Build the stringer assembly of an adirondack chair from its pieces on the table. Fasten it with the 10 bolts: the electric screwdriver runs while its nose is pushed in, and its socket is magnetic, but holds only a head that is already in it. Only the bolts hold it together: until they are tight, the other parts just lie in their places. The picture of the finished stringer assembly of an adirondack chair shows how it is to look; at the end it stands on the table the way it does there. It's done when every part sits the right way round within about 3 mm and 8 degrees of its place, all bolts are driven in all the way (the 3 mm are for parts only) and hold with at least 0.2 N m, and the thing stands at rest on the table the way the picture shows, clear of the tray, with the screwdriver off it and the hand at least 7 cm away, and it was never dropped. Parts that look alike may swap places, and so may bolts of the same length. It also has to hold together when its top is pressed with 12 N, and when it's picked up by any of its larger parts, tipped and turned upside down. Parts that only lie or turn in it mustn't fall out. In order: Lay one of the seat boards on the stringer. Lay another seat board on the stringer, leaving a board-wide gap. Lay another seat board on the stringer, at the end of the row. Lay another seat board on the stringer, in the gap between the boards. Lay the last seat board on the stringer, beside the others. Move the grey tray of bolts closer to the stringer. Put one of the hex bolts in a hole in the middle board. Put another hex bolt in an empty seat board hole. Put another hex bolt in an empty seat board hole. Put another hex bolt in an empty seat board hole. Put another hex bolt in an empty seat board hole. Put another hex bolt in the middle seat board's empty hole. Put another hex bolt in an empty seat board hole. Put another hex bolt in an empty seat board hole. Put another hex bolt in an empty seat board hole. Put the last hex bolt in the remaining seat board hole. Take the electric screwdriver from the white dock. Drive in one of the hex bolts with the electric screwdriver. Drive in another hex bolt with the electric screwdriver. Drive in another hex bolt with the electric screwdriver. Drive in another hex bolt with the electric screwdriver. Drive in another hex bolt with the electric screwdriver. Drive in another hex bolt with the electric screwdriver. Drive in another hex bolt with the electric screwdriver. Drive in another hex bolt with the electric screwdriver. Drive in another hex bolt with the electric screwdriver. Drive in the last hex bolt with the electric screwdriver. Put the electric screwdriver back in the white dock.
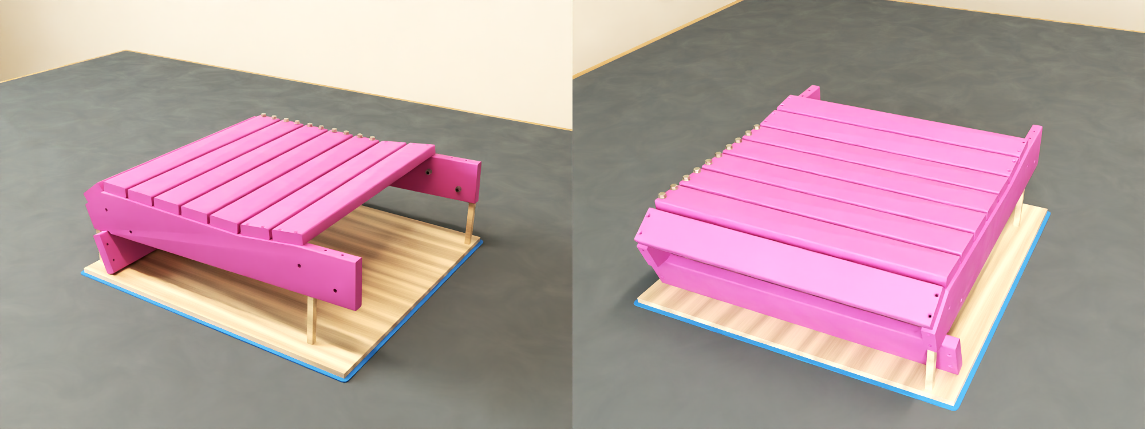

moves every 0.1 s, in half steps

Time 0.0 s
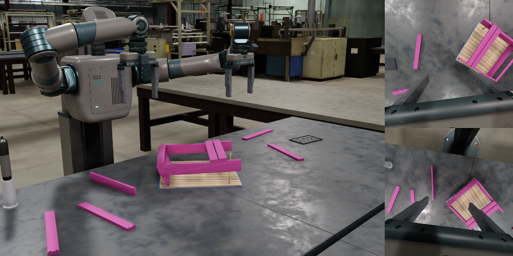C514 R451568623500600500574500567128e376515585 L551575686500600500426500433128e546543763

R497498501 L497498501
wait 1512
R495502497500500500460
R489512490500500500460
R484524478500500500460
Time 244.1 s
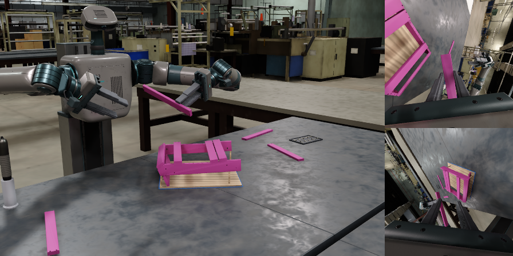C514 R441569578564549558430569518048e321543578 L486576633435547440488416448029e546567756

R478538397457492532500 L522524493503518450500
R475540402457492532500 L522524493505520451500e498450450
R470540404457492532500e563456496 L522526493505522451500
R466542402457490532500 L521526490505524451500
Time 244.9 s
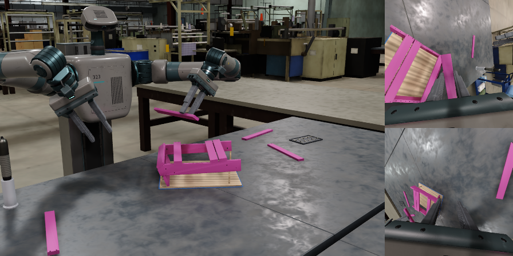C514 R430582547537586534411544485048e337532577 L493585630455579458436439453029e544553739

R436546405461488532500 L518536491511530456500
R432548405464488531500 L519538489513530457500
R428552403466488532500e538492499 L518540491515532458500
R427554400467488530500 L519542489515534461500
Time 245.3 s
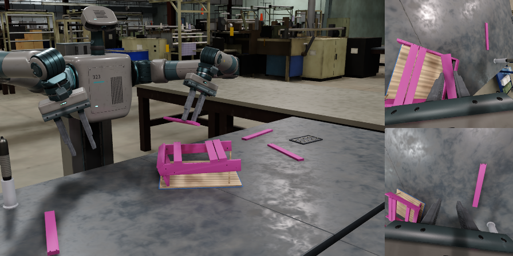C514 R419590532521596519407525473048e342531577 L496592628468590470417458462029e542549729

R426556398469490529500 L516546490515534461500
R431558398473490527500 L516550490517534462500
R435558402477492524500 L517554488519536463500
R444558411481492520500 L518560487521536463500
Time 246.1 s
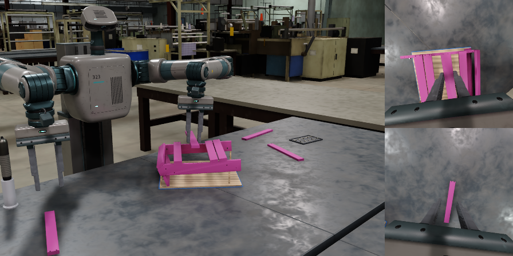C514 R403606505501600502407502464048e353537575 L501611624496600496401495491029e532546708

R494516477 L505564498508514488500
R498508490497500501500 L504550500
L501532503502504496500
hold
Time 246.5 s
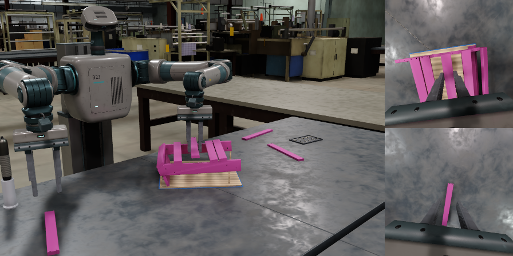C514 R403608503501600501407501464048e356539575 L501619623499600499400499496029e531550705

L498506504
hold
hold
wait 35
L501502503
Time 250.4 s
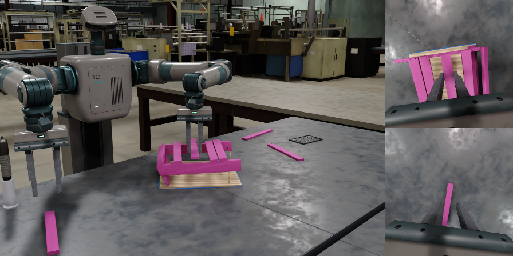C514 R403608503501600501407501464048e356539575 L501620623499600499400499496029e530550705

L504508502
L504512502
L504512502
L501510503
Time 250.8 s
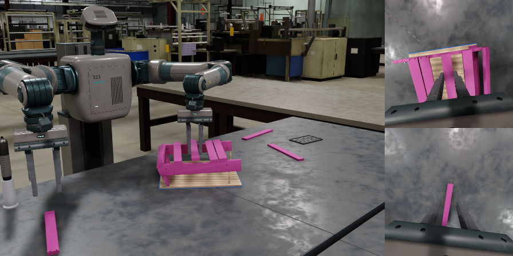C514 R403608503501600501407501464048e356539575 L502621623499600499400499496029e530552705

L501510503
L501508503
L501506503
L501504503
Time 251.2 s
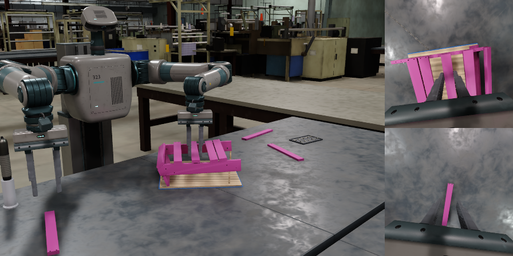C514 R403608503501600501407501464048e356539575 L502623623500600499400499496029e531552705

L500504504
hold
L500504504
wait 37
L500506504
L501508503
hold
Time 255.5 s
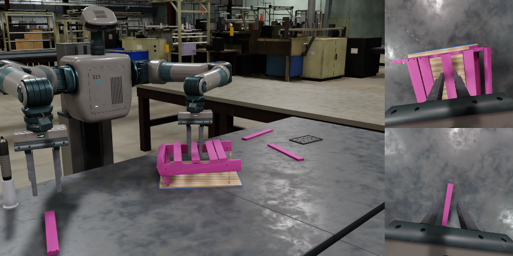C514 R403608503501600501407501464048e356539575 L502623623499600499400499496029e531553705

hold
hold
hold
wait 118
R501500503 L501508503500500500515
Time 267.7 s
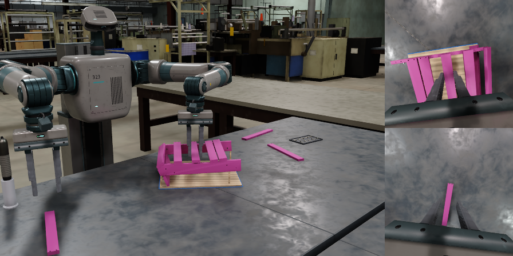C514 R403608503501600501407501464048e356539575 L502623623499600499400499496032e531553705

R500510504 L501508503500500500509
R500524504 L499504502
R496544507 L498498504
R495566506 L498494504
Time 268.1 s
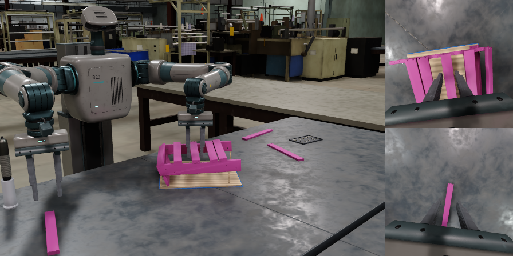C514 R403613503501600501407501464048e356540575 L502624623499600499400499496038e531553705

R495590506 L501482503
R497608505 L504470504
R499608502 L517456515500498500500
R500600500 L534450531500494500500e513470527
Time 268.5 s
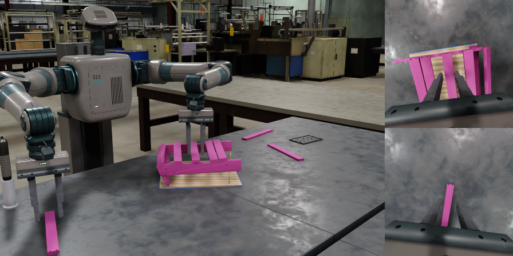C514 R402629503501600501407501464048e355548574 L503620624499600499400499495038e531552705

R502582501e530550499 L559448548500492500500
R503566504 L582452564500488500500
R503548504 L600458577500488500500
R500534504 L609468586500486500500
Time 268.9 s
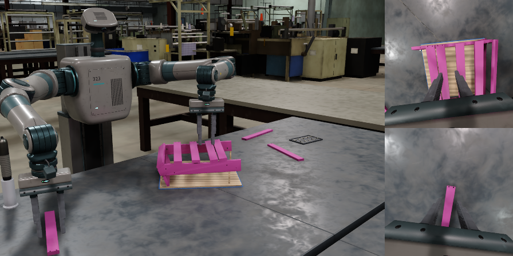C514 R403639502501600501407501464048e357554574 L515613633500600499401499489038e536547715

L610478592500486500500e539494596
L611486594502486501500
L613490595503486499500
R500498504 L616490594503486499500
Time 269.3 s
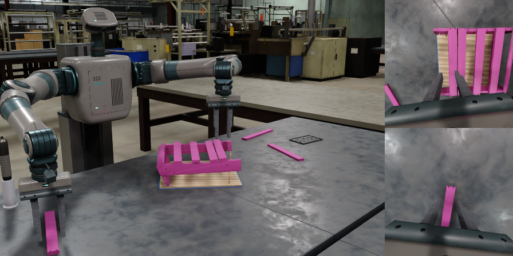C514 R403641503501600501407501464048e358555574 L532611647499600499402499482038e542547731

L620490595501486498500e524500590
Re513506500 L622488595500488500500
L622490595500488500500e516498584
L620492595500488500500
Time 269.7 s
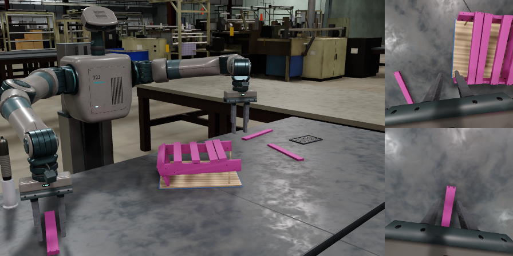C514 R403641503501600501407501464048e358555574 L551610661499600499403499476038e545547745

L619490594501488498500
L618492595501490498500
L617494597501490498500
L618496595500492500500e502502553
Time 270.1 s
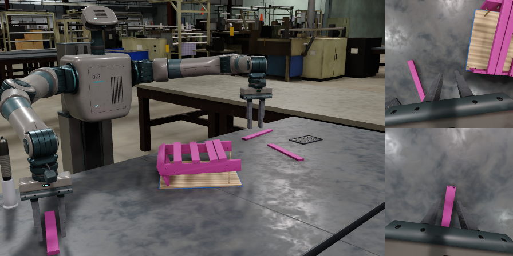C514 R403641503501600501407501464048e358555574 L569609675499600499405499470038e546547757

Re511514501 L616498594500492500500
L614500594501492498500e499502538
L612500593
L611496590501494498500
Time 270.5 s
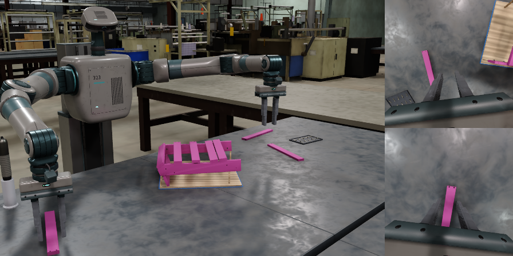C514 R403641503501600501407501464048e358555574 L587609689499600499406499467038e546548764

L603498584
L594500575501496498500
L582502564
L568502552e500498487
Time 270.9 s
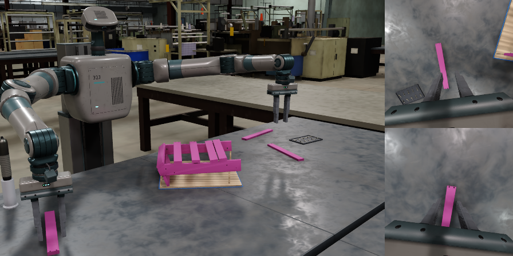C514 R403641503501600500407501464048e358555574 L601609701499600499406499465038e546549766

L550500539
L534496526
L519496516
hold
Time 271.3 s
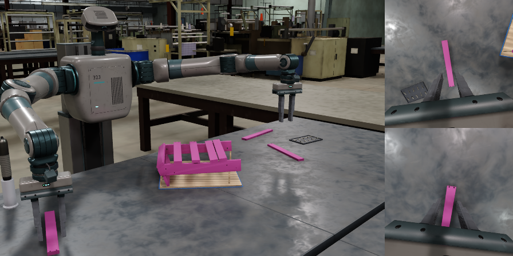C514 R403641503501600500407501464048e358555574 L607609705500600500406499465038e546548765

hold
L499498502
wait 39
R496506503
R496512503500500500494
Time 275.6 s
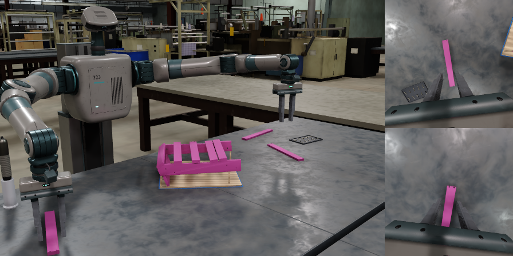C514 R403641503501600500407501464048e358555574 L607609705500600500406500465038e546548765

R496518503
R498518504
R499516502
R499512502
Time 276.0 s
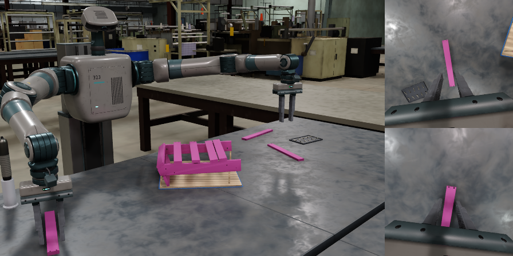C514 R403644503501600501407501464042e358557574 L607609705500600500406500465038e546548765

hold
hold
hold
R499498502500500500460
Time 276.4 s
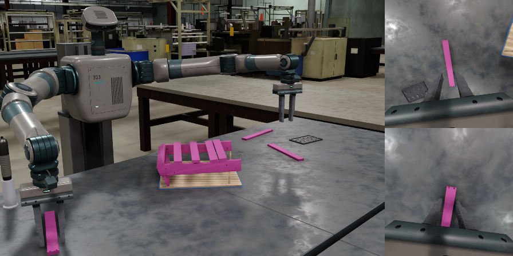C514 R403645503501600501407501464042e359558574 L607609705500600500406500465038e546548765

R498498504500500500460
R498498504500500500471
R498498504
hold
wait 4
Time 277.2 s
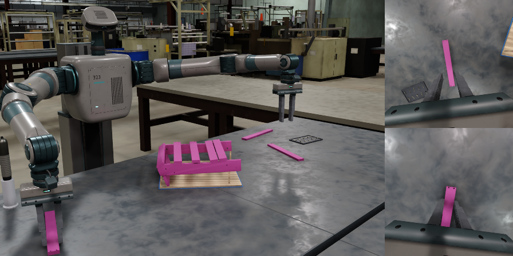C514 R403645503501600501407501464029e359558574 L607609705500600500406500465038e546548765

hold
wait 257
R499494502
R499484502
R500468504500498500500
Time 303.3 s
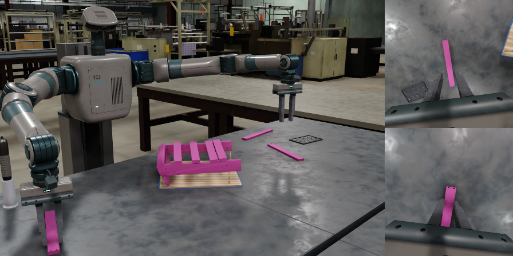C514 R403645503501600501407501464029e359558574 L607609705500600500406500465038e546548765

R502444514500494500500
R508426529500488500500
R519414550500476500500
R527414570500466500500
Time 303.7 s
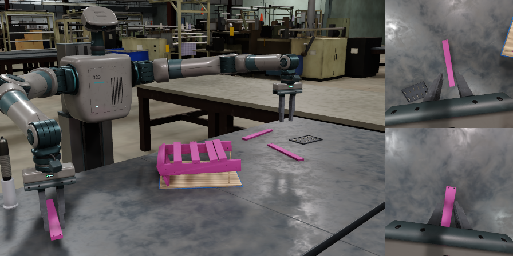C514 R405634507500600500410500457029e354551574 L607609705500600500406500465038e546548765

R537422586502458501500
R542432595503452499500
R544440599503450499500
R544446599503448499500
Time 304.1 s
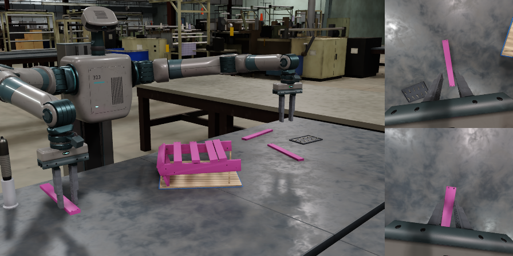C514 R411624521500600500423500436029e346542574 L607609705500600500406500465038e546548765

R544452599503448499500
R544456599502448501500
R544462599502448501500
R546466600502450501500
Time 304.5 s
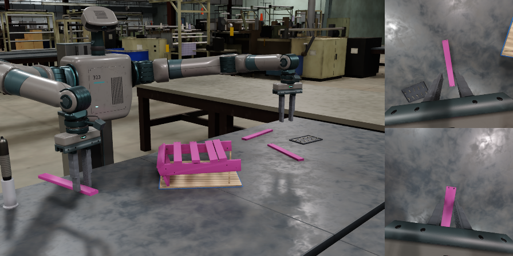C514 R418618535500600500443500418029e343537575 L607609705500600500406500465038e546548765

R547472598503448499500e516478504
R547474598503448499500
R546478600503448499500
R545478601502448501500
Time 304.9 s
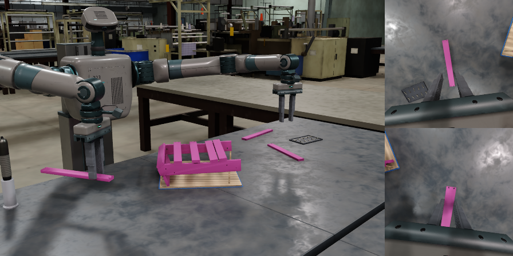C514 R426614550500600500468500405029e344534576 L607609705500600500406500465038e546548765

R543480605502450501500
R543480605502448501500
R544484603503448499500
R545484601503448499500e542484501
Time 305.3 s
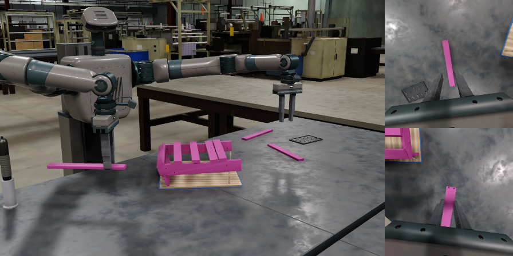C514 R433612566500600501495501400029e348531576 L607609705500600500406500465038e546548765

R544486599503448499500
R544486599502448501500
R544488599502448501500
R545488597500448500500
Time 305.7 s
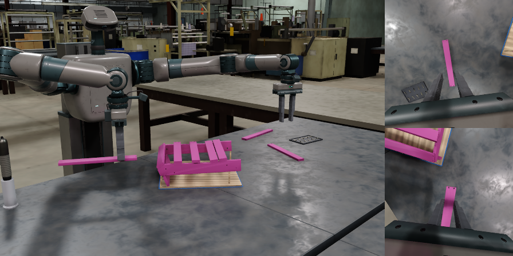C514 R440610581500600501522501403029e355529577 L607609705500600500406500465038e546548765

R545490597501450498500
R544492599501450498500e563490509
R543496600503450499500
R543498600503448499500
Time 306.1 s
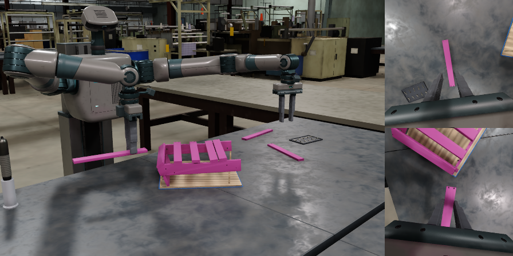C514 R447609596500600501547501412029e363527578 L607609705500600500406500465038e546548765

R542502599503448499500
R541504597501448498500
R539504596500448500500e576498518
R541500597500448500500
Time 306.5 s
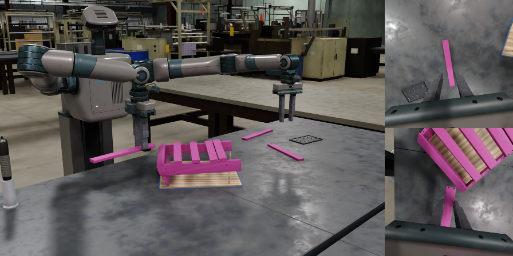C514 R453610611500600502570501428029e373527580 L607609705500600500406500465038e546548765

R544498599500448500500
R544498599501448498500
R545502597503448499500
R546504595503448499500e583504531
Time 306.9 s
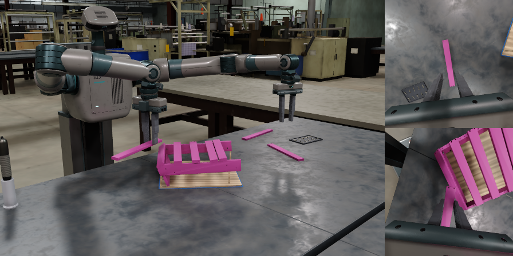C514 R461610626499600502587501450029e386526584 L607609705500600500406500465038e546548765

R542504598501450498500
R542506599501450498500
R539510600501450498500
R538514598501450498500
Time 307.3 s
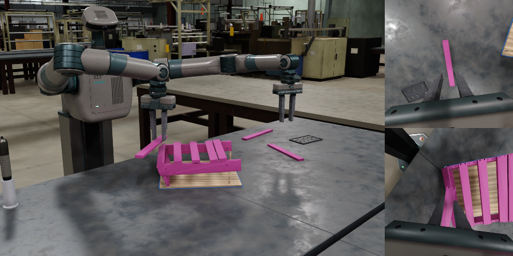C514 R467611641499600502597501475029e398527589 L607609705500600500406500465038e546548765

R536516588501454498500
R534518580501458498500
R529520566501466498500
R522524554501472498500
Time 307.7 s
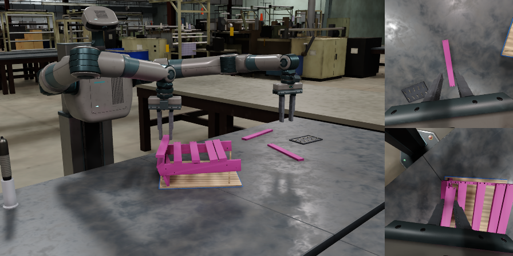C514 R473615653499600502600501497029e409530595 L607609705500600500406500465038e546548765

R515524537501480498500
R509522522
R504514511500494500500
hold
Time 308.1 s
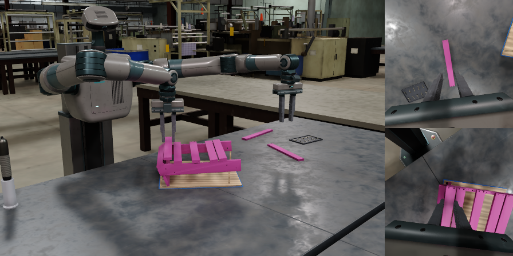C514 R475618656499600503600500504029e414533598 L607609705500600500406500465038e546548765

R499500502498498499500
hold
hold
R496498500
hold
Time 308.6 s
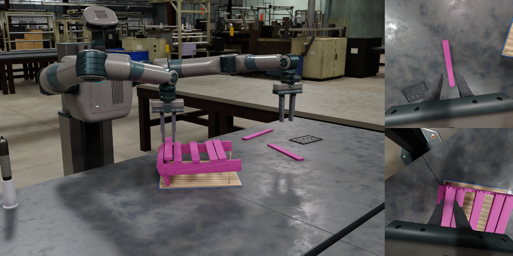C514 R475618656500600502600500505029e414533598 L607609705500600500406500465038e546548765

hold
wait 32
R500502500
R501506498e504502504
R502508496
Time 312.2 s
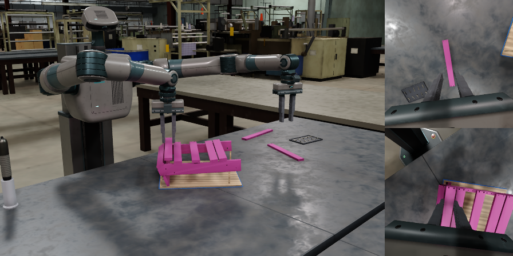C514 R475619656500600502600500505029e414533598 L607609705500600500406500465038e546548765

R502510496
R501508498
R498508499
R498508499
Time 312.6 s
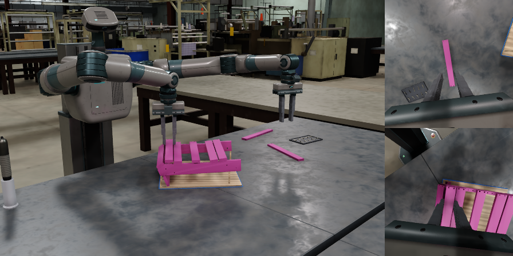C514 R475620656500600502600500505029e415534598 L607609705500600500406500465038e546548765

hold
R498504499
hold
R497502501
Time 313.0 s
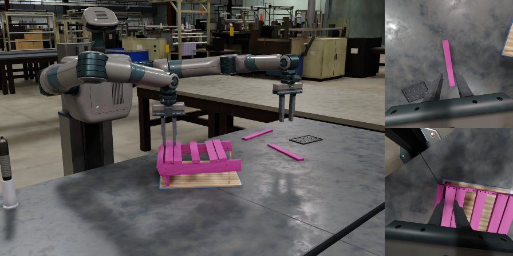C514 R475621656500600502600500505029e415534598 L607609705500600500406500465038e546548765

R497502501
R497502501
hold
hold
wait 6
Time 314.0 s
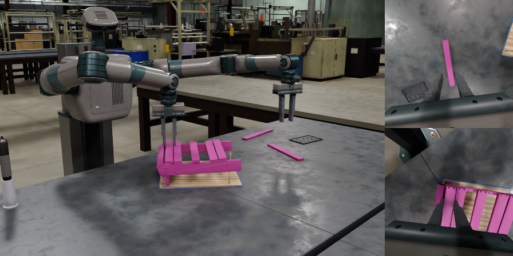C514 R475622656500600502600500504029e415534598 L607609705500600500406500465038e546548765

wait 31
R497500501502500501514
R497500501502500501507
hold
hold
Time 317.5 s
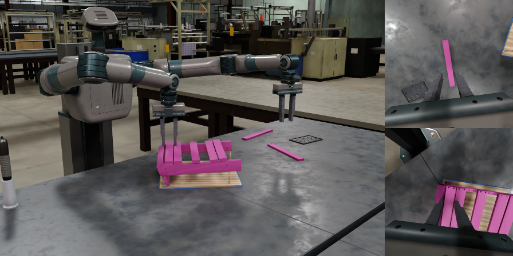C514 R475622656499600502600501504036e415535598 L607609705500600500406500465038e546548765

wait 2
R498498499
R498492495
R499486488
R498486486
R498490481
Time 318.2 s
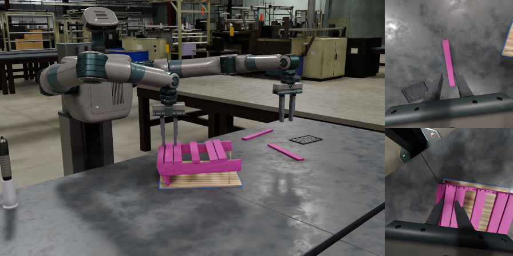C514 R476621655499600502600501504036e414534598 L607609705500600500406500465038e546548765

R496494464
R496498442500500500473
R495498417
R498500398
